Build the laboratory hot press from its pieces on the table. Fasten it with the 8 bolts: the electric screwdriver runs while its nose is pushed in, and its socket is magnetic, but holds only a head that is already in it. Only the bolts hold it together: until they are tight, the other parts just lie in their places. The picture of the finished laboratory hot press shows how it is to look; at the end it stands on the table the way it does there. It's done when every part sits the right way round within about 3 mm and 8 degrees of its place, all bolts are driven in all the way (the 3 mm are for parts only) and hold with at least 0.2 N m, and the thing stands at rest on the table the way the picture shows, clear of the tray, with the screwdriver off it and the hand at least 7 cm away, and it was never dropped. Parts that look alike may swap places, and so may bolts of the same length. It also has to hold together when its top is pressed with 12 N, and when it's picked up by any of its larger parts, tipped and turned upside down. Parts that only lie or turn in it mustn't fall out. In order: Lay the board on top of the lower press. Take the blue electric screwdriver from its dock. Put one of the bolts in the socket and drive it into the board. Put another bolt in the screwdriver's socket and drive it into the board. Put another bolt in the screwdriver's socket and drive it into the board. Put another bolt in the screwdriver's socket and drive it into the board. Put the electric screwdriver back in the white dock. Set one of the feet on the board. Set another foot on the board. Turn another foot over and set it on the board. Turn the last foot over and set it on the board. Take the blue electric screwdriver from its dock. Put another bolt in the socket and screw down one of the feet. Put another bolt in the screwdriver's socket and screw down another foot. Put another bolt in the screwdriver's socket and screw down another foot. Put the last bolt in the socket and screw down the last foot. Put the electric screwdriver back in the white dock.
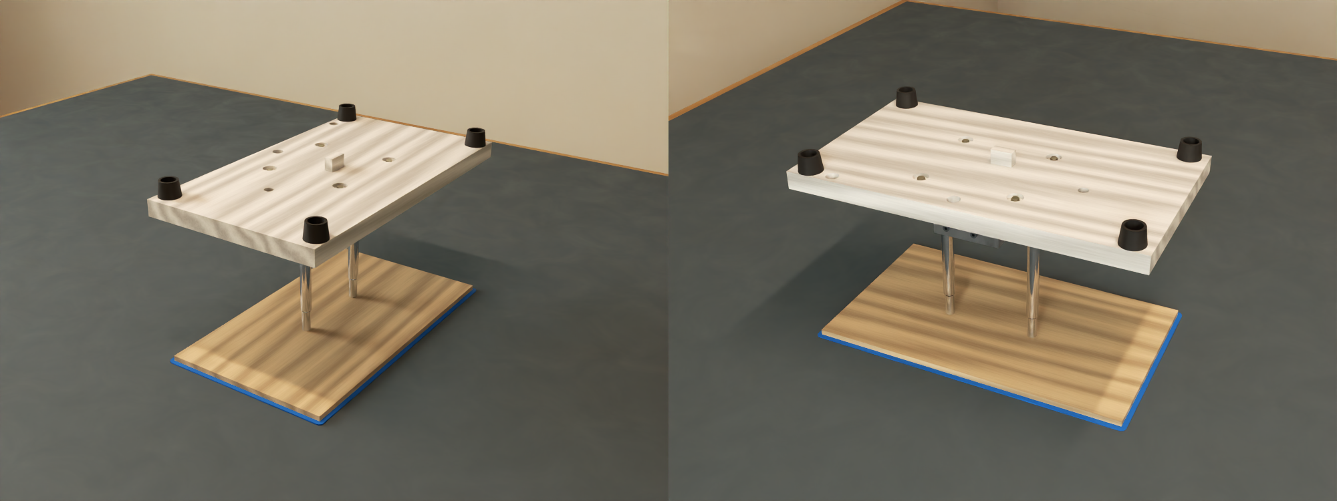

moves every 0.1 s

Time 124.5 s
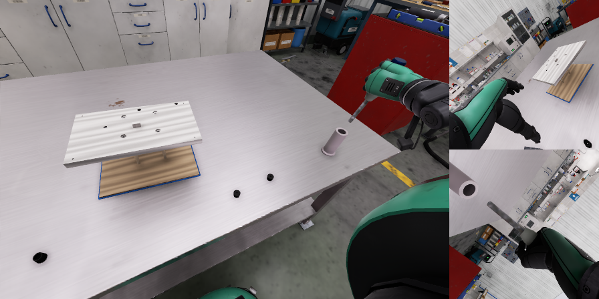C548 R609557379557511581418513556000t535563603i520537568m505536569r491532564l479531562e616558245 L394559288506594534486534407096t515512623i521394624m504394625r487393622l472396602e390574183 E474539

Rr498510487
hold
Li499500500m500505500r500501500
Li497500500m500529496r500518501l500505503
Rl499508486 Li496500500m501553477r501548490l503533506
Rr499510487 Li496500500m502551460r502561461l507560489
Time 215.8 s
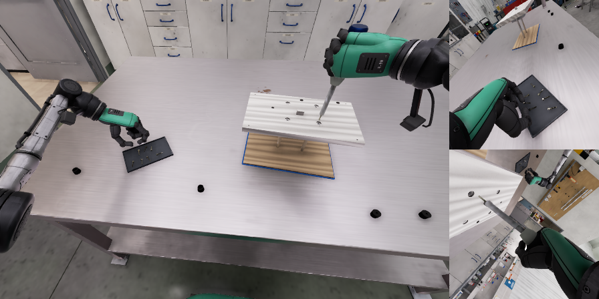C550 R558547358503511599401516501000t535564602i520538567m505536567r490533563l478531560e622545239 L424617355509598483405503470003t518466606i518439608m506457574r490459566l479461560e404574277 E506539

hold
hold
hold
Rl499510488
Rm500508493
hold
hold
hold
Rr499511491
hold
hold
hold
hold
hold
Rm500508493
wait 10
Rl500511489
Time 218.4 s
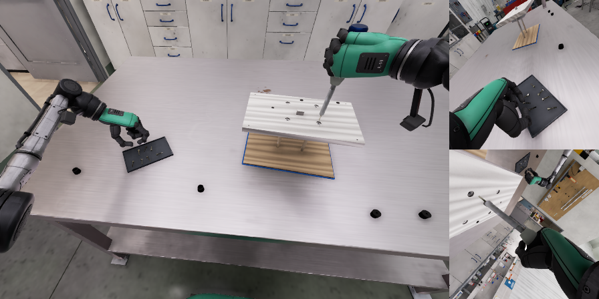C550 R558547358503511599401516501000t535564602i520538567m505536567r491533563l478531560e622545239 L424617355509598483405503470003t518466606i518439608m506457574r490459566l479461560e404574277 E506539

hold
hold
hold
Rr499510490l499510488
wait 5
R501501500
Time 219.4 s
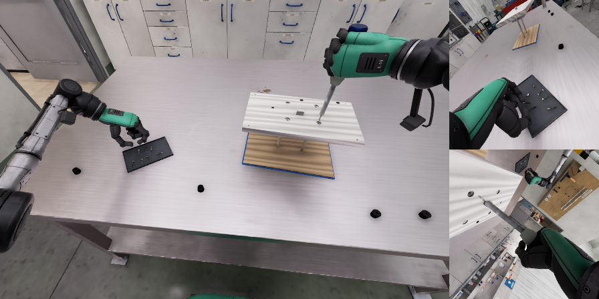C550 R558547358503511599401516501000t535564602i520538567m505537567r491533563l478531560e622545239 L424617355509598483405503470003t518466606i518439608m506457574r490459566l479461560e404574277 E506539

R502503501
R503504502
R503503502
R503502501500500500500
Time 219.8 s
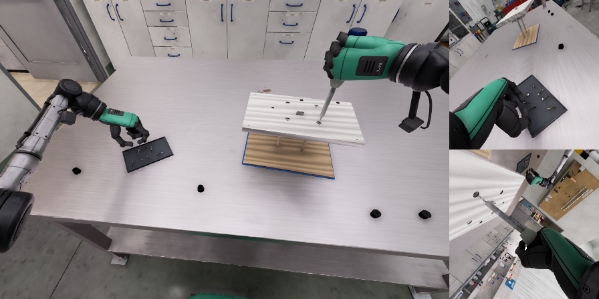C550 R559549359503511599401516501000t535564602i520538567m505537567r491533563l478531560e622546239 L424617355509598483405503470003t518466606i518439608m506457574r490459566l479461560e404574277 E506539

hold
Ri501506491
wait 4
Rl499510487
Rr498511491
hold
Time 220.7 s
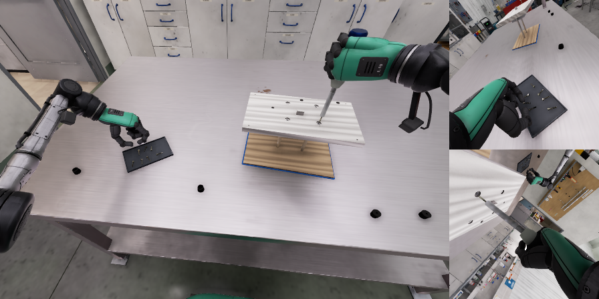C550 R559549359503511599401516501000t535564602i520538567m505537567r491533563l478531560e622546238 L424617355509598483405503470003t518466606i518439608m506457574r490459566l479461560e404574277 E506539

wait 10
Rm500508492
Ri500506490
Rr499511491
Rl500511488
hold
hold
hold
Rm500508493
hold
hold
hold
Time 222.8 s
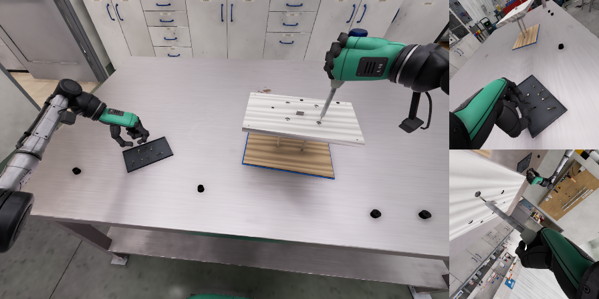C550 R559549359503511599401516501000t535564602i520538567m506536567r491533563l478531560e622546238 L424617355509598483405503470003t518466606i518439608m506457574r490459566l479461560e404574277 E506539

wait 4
Rl499510488
hold
Rm499508493
hold
R499500499
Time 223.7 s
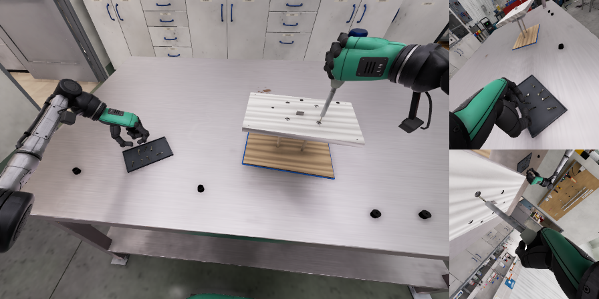C550 R559549359503511599401516501000t535564602i520538567m505536567r491533563l478531560e622546238 L424617355509598483405503470003t518466606i518439608m506457574r490459566l479461560e404574277 E506539

R499502499
R499503499
R500503499
hold
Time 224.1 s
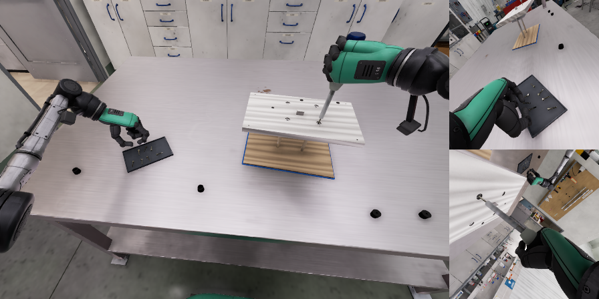C550 R559551359503511599401516501000t535564602i520538567m505536567r491533563l478531560e622546238 L424617355509598483405503470003t518466606i518439608m506457574r490459566l479461560e404574277 E506539

R500501499m500508493
hold
hold
R500500500
hold
